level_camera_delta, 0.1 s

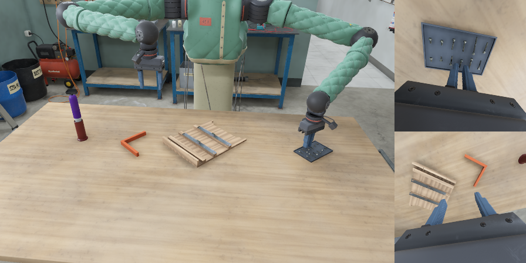R -186 472 1116, -1 100 -1, -98 -1 18, 66. L 491 732 1078, -1 100 0, -86 -1 -50, 11. Base. Camera 760, 0 53 85, 100 0 0

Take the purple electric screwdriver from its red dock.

R443499507500518501500 L500500500 B500500500
